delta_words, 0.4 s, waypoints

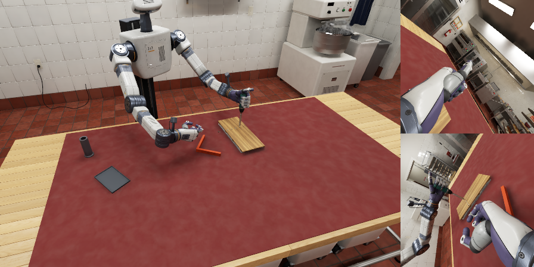R -32 713 1054, 21 7 97, 93 30 -23, 6, tips 17 32 106, 18 62 108, 6 43 74, -10 40 66, -22 39 59. L 220 612 1105, -13 -5 -99, -99 7 13, 0, tips 66 -95 79, 22 -44 77, 5 -42 76, -11 -39 75, -29 -45 76. Base. Camera 833, 0 59 81, 100 0 0

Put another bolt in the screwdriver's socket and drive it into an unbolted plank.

R right 0 tipaway 0 close 1t500500500i500500500m500500500r500500500l500500500 L down 2 tipaway 0t498499500i500498497m500499495r500499497l500500499 B500500500
